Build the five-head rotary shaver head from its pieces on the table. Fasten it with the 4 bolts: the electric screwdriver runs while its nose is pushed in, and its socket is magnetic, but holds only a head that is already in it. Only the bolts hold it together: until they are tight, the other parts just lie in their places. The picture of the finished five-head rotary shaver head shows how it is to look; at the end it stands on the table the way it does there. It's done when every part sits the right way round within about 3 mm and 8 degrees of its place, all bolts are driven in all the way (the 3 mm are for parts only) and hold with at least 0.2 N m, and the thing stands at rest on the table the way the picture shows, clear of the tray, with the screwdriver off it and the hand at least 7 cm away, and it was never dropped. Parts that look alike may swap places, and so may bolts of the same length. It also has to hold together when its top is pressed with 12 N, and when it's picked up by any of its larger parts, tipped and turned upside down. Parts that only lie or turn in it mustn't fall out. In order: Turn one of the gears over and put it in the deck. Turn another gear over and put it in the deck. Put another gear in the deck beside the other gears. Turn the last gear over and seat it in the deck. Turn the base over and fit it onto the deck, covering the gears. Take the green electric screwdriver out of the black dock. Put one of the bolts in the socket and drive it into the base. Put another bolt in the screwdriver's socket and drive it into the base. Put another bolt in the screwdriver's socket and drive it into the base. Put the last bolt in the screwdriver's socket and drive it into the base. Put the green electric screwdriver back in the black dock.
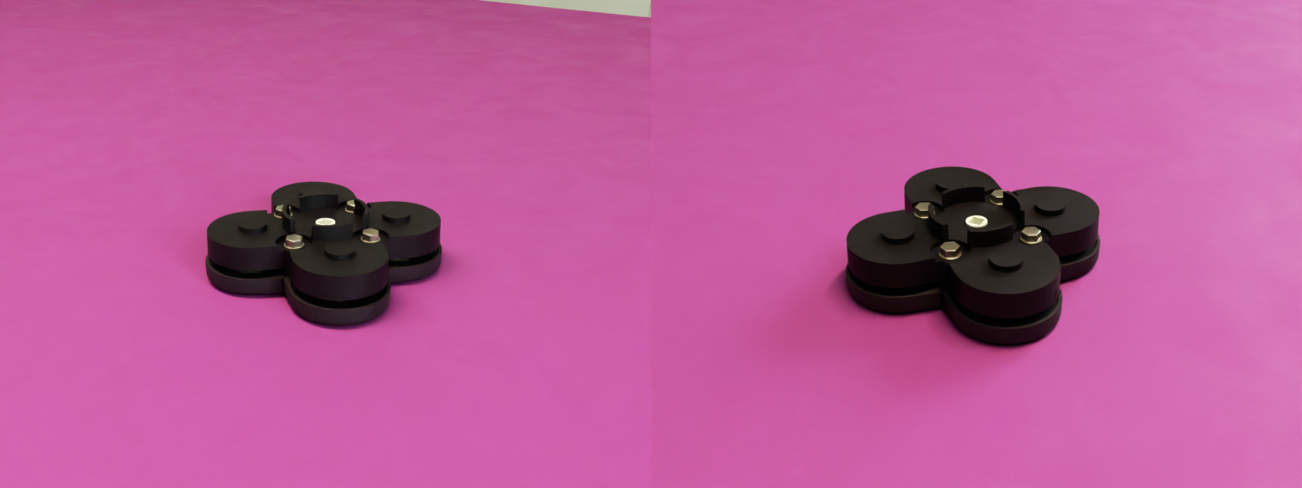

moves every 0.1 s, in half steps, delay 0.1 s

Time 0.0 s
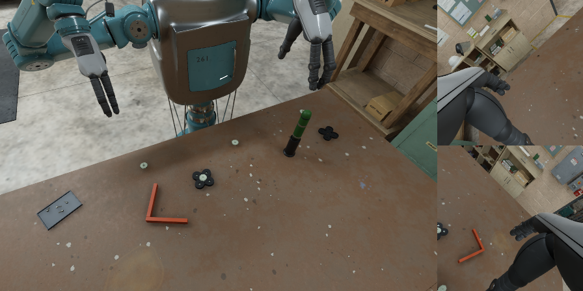C552 R436594361500600500543500410096t515488623i521606624m504606625e371590401 L544570358500600500457500590096t515512623i521394624m504394625e571568422

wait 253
B500495500
B499485500
B497472500
B496460500
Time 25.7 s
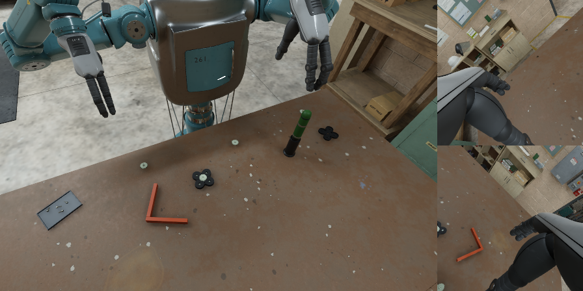C552 R433593359500600500543500410096t515488623i521606624m504606625e368590400 L541570356500600500457500590096t515512623i521394624m504394625e569568421

B495450500
B494444500
B494441500
B494441500
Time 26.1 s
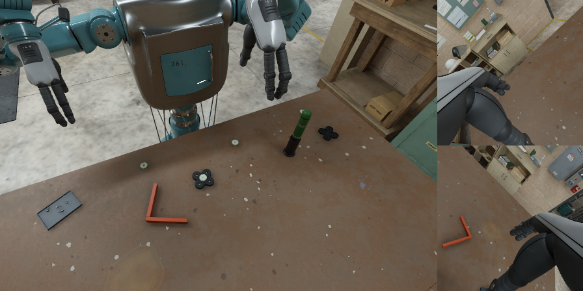C552 R414594353500600500543500410096t515488623i521606624m504606625e349590393 L522570350500600500457500590096t515512623i521394624m504394625e549568414

B495443500
B496449500
B496459500
B497470500
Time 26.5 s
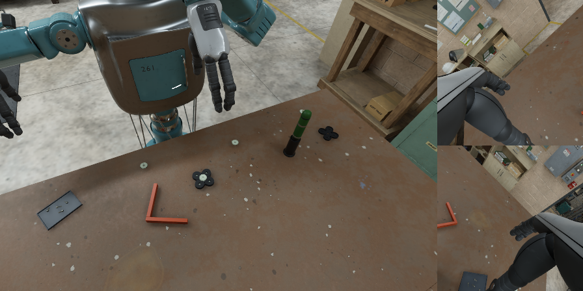C552 R387594343500600500543500410096t515488623i521606624m504606625e325590384 L495570340500600500457500590096t515512623i521394624m504394625e525568405

B498482500
hold
hold
hold
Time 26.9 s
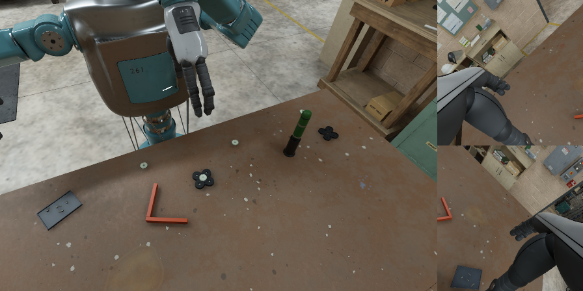C552 R381594341500600500543500410096t515488623i521606624m504606625e316591381 L489570338500600500457500590096t515512623i521394624m504394625e516568402

hold
hold
hold
hold
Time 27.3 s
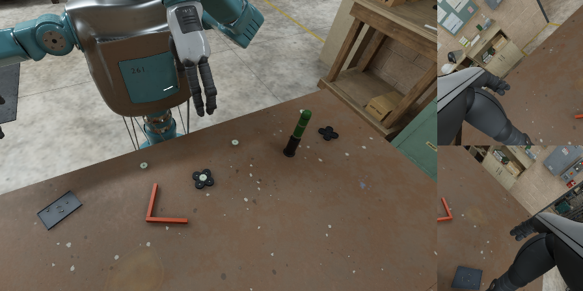C552 R381594341500600500543500410096t515488623i521606624m504606625e316590381 L489570338500600500457500590096t515512623i521394624m504394625e516568402

hold
hold
hold
hold
hold
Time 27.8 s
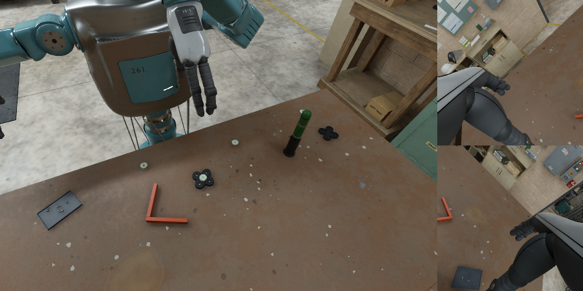C552 R381594341500600500543500410096t515488623i521606624m504606625e316590381 L489570338500600500457500590096t515512623i521394624m504394625e516568402

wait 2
Li499500500m500508500
Li497500500m500530494
Li495500500m501553474
Li495500500m502550454
Lm501529458
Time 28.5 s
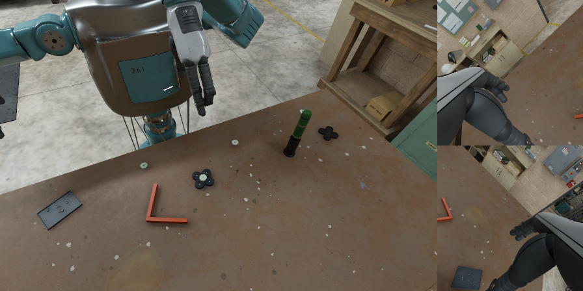C552 R381594341500600500543500410096t515488623i521606624m504606625e316590381 L489570338500600500457500590086t515512623i518395624m505428617e516568402

Lm501509477
Lm501501492
Lm500500497
hold
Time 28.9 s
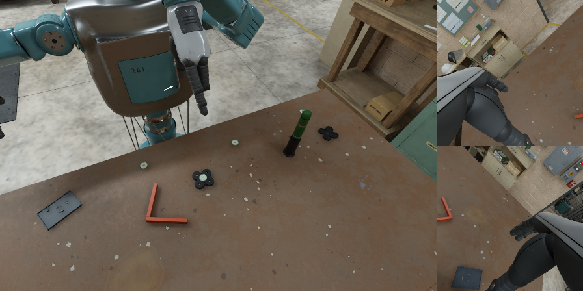C552 R381594341500600500543500410096t515488623i521606624m504606625e316590381 L489570338500600500457500590072t515512623i515395624m506456576e516568402

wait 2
Rm500497500
Ri498500500m500480498
Ri496500500m500453483
Ri495500500m502445459
Rm502462455
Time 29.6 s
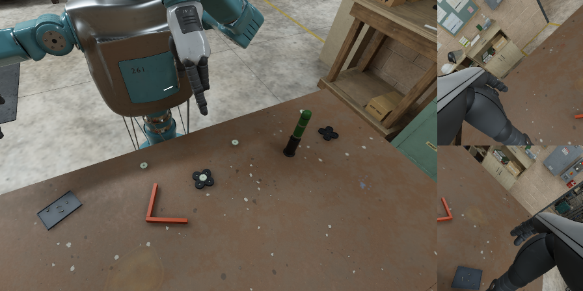C552 R381594341500600500543500410090t515488623i519605624m504581621e316590381 L489570338500600500457500590072t515512623i515395624m506456574e516568402

Ri498500500m502486468
hold
hold
hold
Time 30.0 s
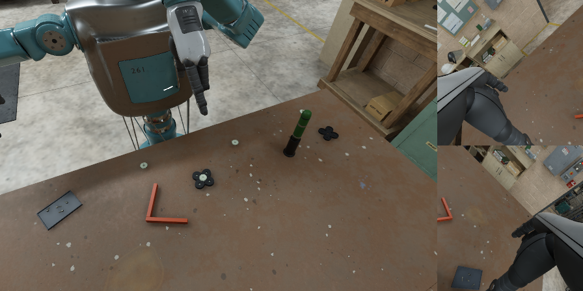C552 R381594341500600500543500410072t515488623i516605624m506544575e316590381 L489570338500600500457500590072t515512623i515395624m506456574e516568402

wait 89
R499502498t500501500i500499500 L501502502t500498501i500506502
R485524482500504500500t500507502i500493502 L514526512494498516500t500493502i500513502e545530512
R470552460500510500500t500512501i500488501 L530558525486496536500t500488501i500516498e599566533
R462570446500512500500t500514500i500485497 L543578533482496547500t500488501i500511496e624584557
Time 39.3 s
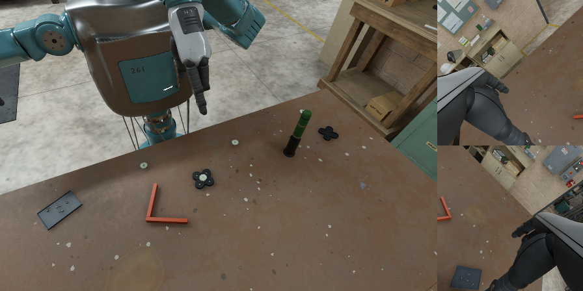C552 R380596340500600500542500409068t515490624i516603624m506544574e316593381 L490572339496600498457500590066t515510624i515401626m506456574e520570403

R461574442500512500500t500511497i500488494 L548582537482496551500t500490500i500509489e621586579
R455574443498512501500t500509492i500489487 L543580541482496551500i501511485e605596590
R454578445500512503500t500511485i500489486 L542586539482496551500t500498497i501510487
R454578442500514503500t500510485i499497492 L544586538482496551500t500495492i500503493
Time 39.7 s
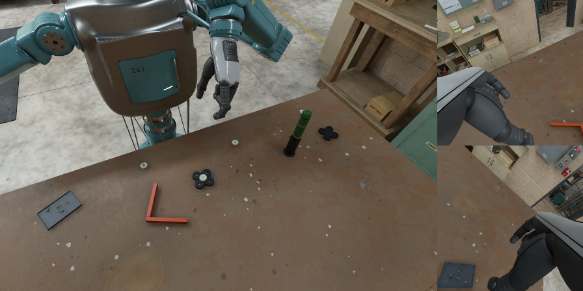C552 R371611328501600500534500406042t516506621i516584618m506544574e319611383 L498588346462591484455496589043t515496625i516419614m506456574e545589418

R454576442498514501500t500504491i500497495 L543584541482496551500t500490485i500502498
R452574446498512501500t499500499i500501500 L540584540481496550500t500490484
R453574447498512501500t500506500i501494498m500500498 L539588538483496549500t500492492
R454574445498512501500t501513498i502488496m500500497 L540588536483496549500t500495502i501508498m500500498
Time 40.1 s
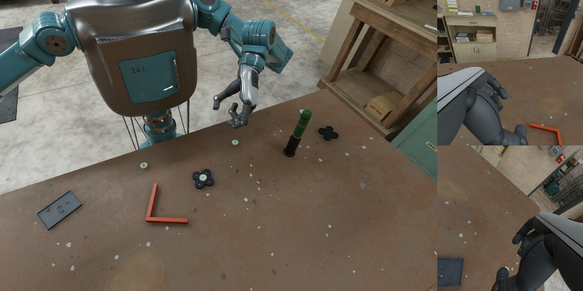C552 R361627316501600500525500403031t516515608i516578609m506544574e321620388 L506605353432568471454491589030t516486611i516424607m506456574e555615442

R457574442498512501500t501516496i502486495m500500497 L537586535481496550500t501491502i502512496m500500497
R456574441498514501500t500497498i499503500m500500502 L536586534481496550500i501509497m500500497
R454574442498514501500t500492500 L536588534481496550500t500493496m500500497
R456574441498512501500 L539590534482496551500t500504495i498491503m500500502
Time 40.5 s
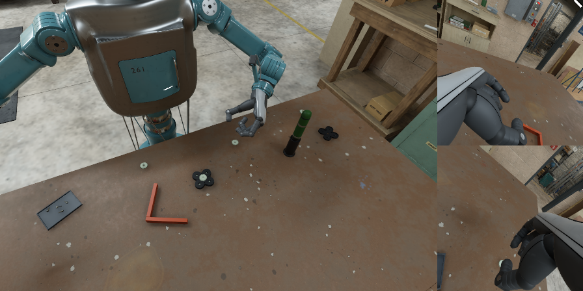C552 R352643304501600501516500401014t516527606i518567605m506544572e323624389 L514622361414535463456487589016t516477611i518435604m506456571e553630468

R456574441498512501500 L539588534483494549500m500500502
R456574441498514501500 L524560524489496532500m500500504
R456576441498514501500 L508524511495498513500
R461574444498512501500
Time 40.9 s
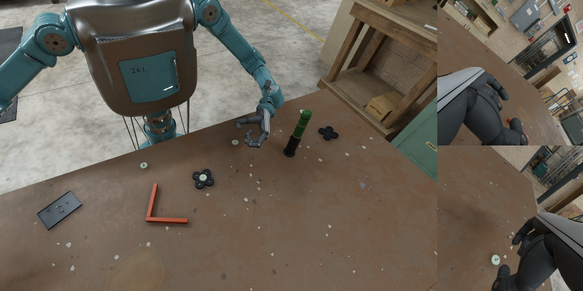C552 R342659292500600501507501400026t516518606i516575607m506544575e326626384 L521638367410501457458483589024t516480606i516426607m506456573e541643480

R465572451497510500500
R477568467
R487566485498504501500
R495546493
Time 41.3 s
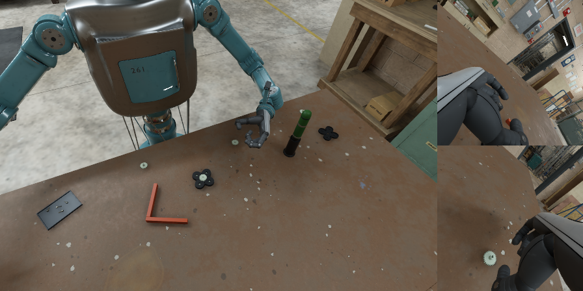C552 R335674282501600501500501400026t516518606i516575607m506544575e333628378 L521638367410500457458483589025t516481606i516426607m506456574e540644481

hold
R500502500498500501500
hold
hold
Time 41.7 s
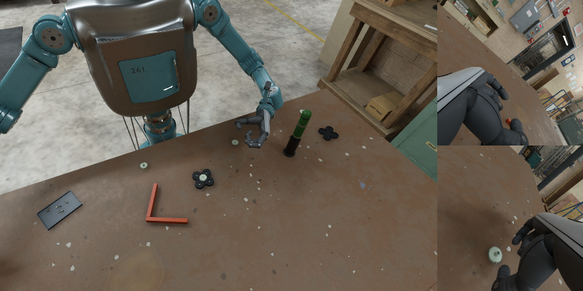C552 R334680281500600500499500400026t516518606i516575607m506544575e335630377 L521638367410500457458483589025t516481606i516426607m506456574e540644480

hold
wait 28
R504506499t500501500i500499500m500500499
R512516499t500504499i500497499m500500497
R514522500500498500500
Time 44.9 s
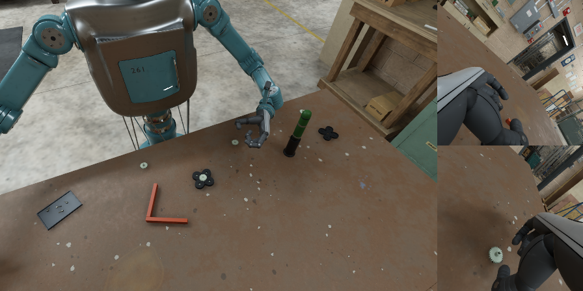C552 R334681281500600500499500400026t516518606i516575607m506544574e335630377 L521638367410500457458483589025t516481606i516426607m506456574e540644480

R512520499i500497500m500500497
R507518500m500500497
R504518499t500502500i500498500m500500497
R502514499t500502500i500498500m500500497
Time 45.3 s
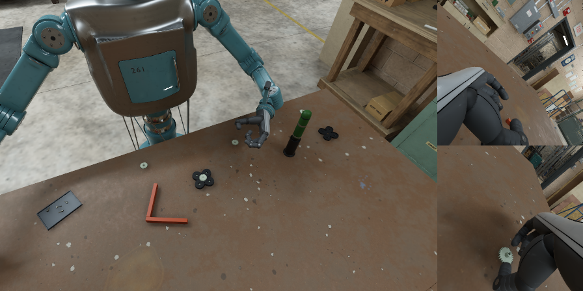C552 R337685281500600500500500400020t516522606i517571607m506544570e337632377 L521638367410500457458483589025t516481606i516426607m506456574e540644480

R500506500t501503500i501497500m500500497
Ri500498500m500500497
Rt501503500i500498500m500500497
Ri500498500
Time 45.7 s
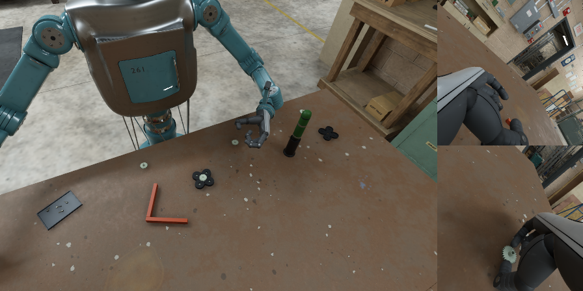C552 R337687281500600500500500400016t517525606i517569607m506544566e338633377 L521638367410500457458483589025t516481606i516426607m506456574e540644480

Rt500502500i500498500
Rt500502500i500498500
Rt500502500i500498500
Rt500503500i500497500
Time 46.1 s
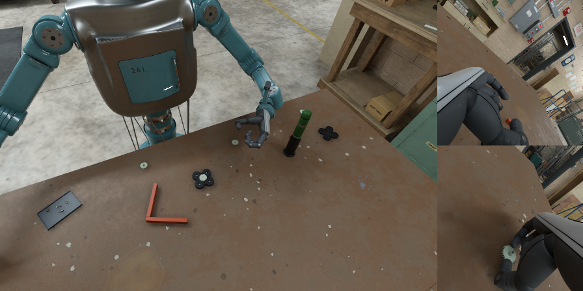C552 R337687281500600500500500400013t517528606i517567607m506544565e338633377 L521638367410500457458483589025t516481606i516426607m506456574e540644480

R500500500
R500498500
Rt501503499i501497499
R500498500
R500498500
